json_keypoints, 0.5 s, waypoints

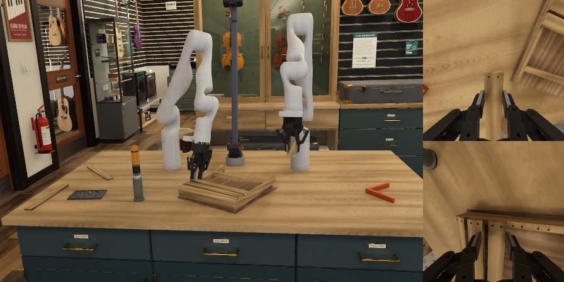R 414 -131 81, 19 -15 -97, -85 48 -24, 43. L 415 271 204, 0 -1 -100, -20 -98 1, 31. Camera 2002 176 633, -96 -14 -24, -14 99 -4
{"right": {"points": [391.0, -113.2, 197.1, 440.7, -146.1, 88.3, 387.6, -116.2, 73.1]}, "left": {"points": [415.3, 272.1, 323.9, 410.1, 246.4, 204.1, 420.4, 295.8, 203.7]}}

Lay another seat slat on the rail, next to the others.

{"right": {"points": [393.9, -114.7, 197.2, 443.0, -147.8, 88.2, 389.9, -117.9, 73.2]}, "left": {"points": [395.0, 210.0, 333.9, 382.2, 190.3, 214.4, 405.4, 224.9, 213.5]}}
